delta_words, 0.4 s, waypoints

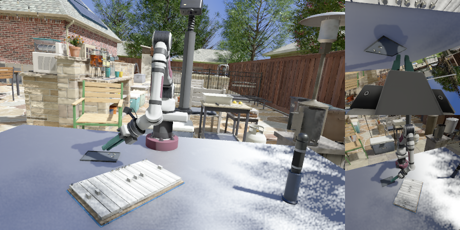R -236 324 803, -75 63 19, -49 -34 -80, 11. Camera 396, 2 21 98, 100 -7 0

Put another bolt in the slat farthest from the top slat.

R right 12 down 29 away 54 tipaway 20 ccw 20 tipleft 4
